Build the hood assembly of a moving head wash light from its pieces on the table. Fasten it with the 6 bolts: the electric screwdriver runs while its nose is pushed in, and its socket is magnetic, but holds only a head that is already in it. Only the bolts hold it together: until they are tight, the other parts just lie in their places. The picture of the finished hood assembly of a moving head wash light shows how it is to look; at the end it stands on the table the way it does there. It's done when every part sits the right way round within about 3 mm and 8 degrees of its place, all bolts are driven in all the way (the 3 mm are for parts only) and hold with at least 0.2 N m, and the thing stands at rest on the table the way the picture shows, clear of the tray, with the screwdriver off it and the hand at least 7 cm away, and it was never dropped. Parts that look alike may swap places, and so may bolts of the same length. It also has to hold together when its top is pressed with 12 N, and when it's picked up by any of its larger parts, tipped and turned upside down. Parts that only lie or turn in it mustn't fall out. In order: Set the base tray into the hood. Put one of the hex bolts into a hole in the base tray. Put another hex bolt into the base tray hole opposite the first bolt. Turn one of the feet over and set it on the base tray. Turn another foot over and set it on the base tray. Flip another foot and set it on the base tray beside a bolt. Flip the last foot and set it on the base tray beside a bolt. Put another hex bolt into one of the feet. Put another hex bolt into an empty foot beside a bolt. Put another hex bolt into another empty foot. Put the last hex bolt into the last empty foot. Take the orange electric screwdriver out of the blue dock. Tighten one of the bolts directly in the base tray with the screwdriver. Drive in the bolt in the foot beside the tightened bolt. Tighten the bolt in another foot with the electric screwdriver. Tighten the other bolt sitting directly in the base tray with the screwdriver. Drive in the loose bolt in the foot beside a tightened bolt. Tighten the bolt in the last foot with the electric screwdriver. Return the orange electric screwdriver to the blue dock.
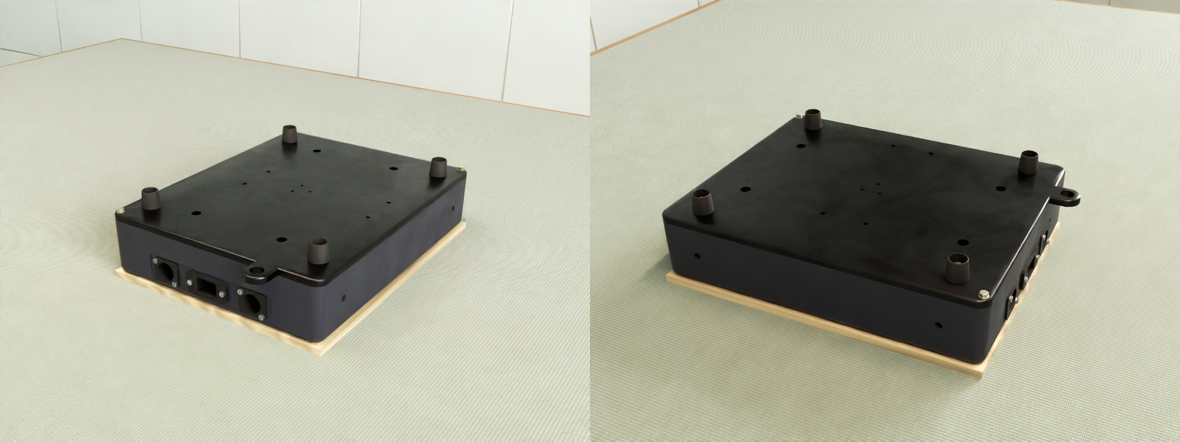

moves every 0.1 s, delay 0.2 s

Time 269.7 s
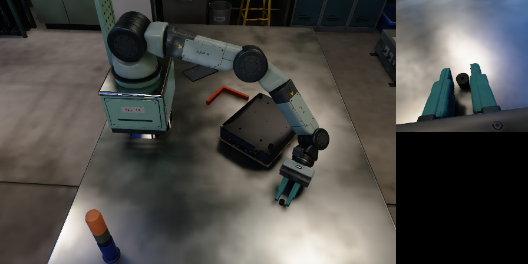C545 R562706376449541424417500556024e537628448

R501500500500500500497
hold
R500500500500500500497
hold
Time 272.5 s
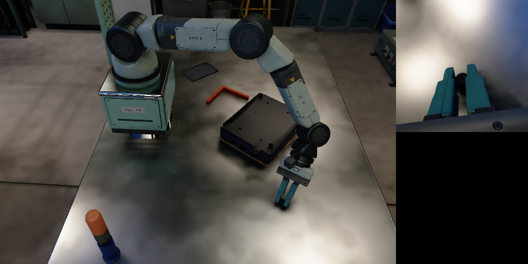C545 R562705376469582453417500556016e532598433

R500501499516500489500
R500502499515500489500
R499502500516500489500
R500503500516500490500
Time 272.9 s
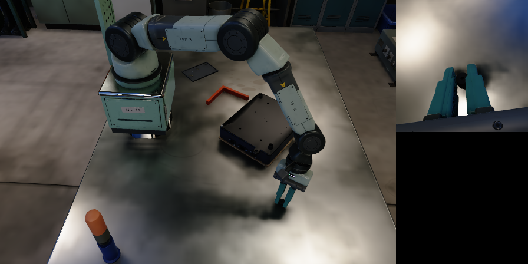C545 R562706376485596477417500556016e521589415

R500503499515500490500
R499504499509500494500
R498504498
R499504500501500500500
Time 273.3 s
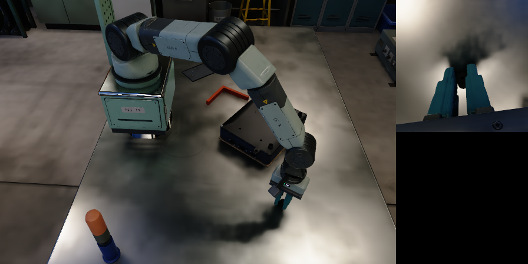C545 R561707375499600499417500556016e511590402

R498505499500501500510
hold
hold
hold
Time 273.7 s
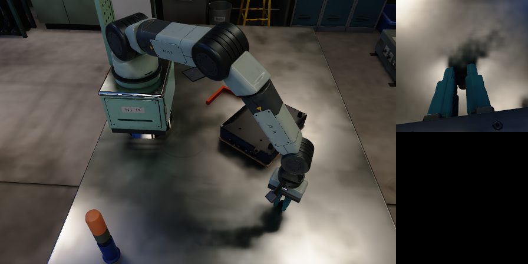C545 R561709375500600500417500556026e511591401

hold
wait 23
R500500500499500501500
R500498500493500505500
R500497500487499509500
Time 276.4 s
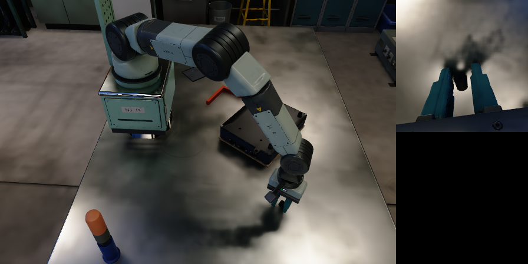C545 R561709375500600499417500556026e511591402

R500497500485499510500
R500497500484500511500
R500497500484501511500
R501498500484500511500
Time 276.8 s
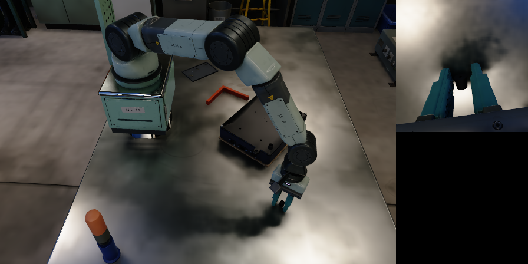C545 R561708375489598484417500556026e519590412

R501498500484500511500
R501498500484500510500
R501498501484500510500
R501499501484500511500
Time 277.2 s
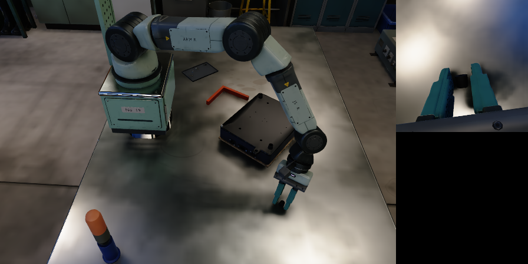C545 R561707375473588461417500556026e530595427

R501499501484500511500
R501499501484499510500
R501499502484499510500
R500499501484500511500
